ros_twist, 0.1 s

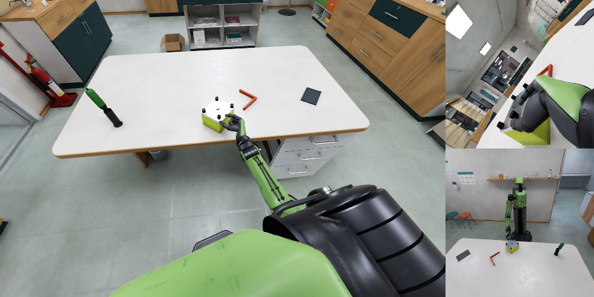R 626 -244 866, 81 58 0, 58 -81 0, 20, tips 15 22 124, 15 72 125, 6 43 74, -10 40 66. Base. Head -22 56. Camera 116 -27 1435, 52 -21 -83, -38 -93 0

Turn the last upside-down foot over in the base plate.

twist: {linear: {x: 0.035, y: 0.019, z: -0.004}, angular: {x: 0.00, y: 0.00, z: 0.00}}
gripper: {position: 0.020}
thumb: {thumb_x: 0.000, thumb_y: 0.000, thumb_z: 0.000}
index: {index_x: 0.000, index_y: 0.000, index_z: 0.000}
middle: {middle_x: 0.000, middle_y: 0.000, middle_z: 0.000}
ring: {ring_x: 0.000, ring_y: 0.000, ring_z: 0.000}
cmd_vel: {linear: {x: 0.000, y: 0.000}, angular: {z: 0.00}}
head: {pan: 0.00, tilt: 0.00}
